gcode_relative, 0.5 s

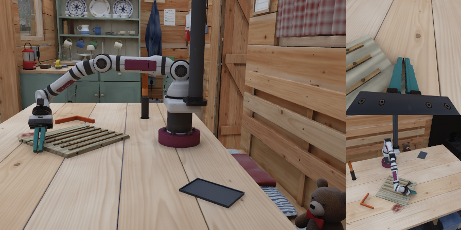R 521 103 774, -8 76 -64, 100 10 0, 6. Camera 188 1221 1149, -13 -97 -22, -99 12 2

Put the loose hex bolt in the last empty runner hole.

G91 G1 X-0.4 Y-4.4 Z12.5 A-3.1 B-0.8 C-0.5 S0.0
